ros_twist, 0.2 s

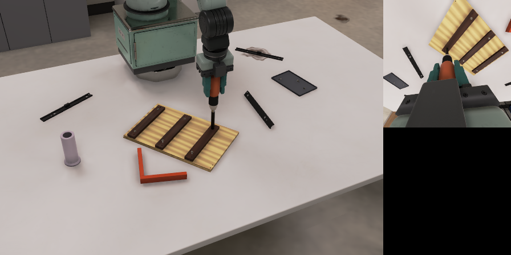R 454 11 177, -5 6 -100, -11 -99 -6, 35. Camera 1382 -508 884, -70 34 -63, 42 91 2

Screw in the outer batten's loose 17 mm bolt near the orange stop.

twist: {linear: {x: 0.044, y: -0.061, z: -0.007}, angular: {x: 0.37, y: 0.27, z: 0.03}}
gripper: {position: 0.000}
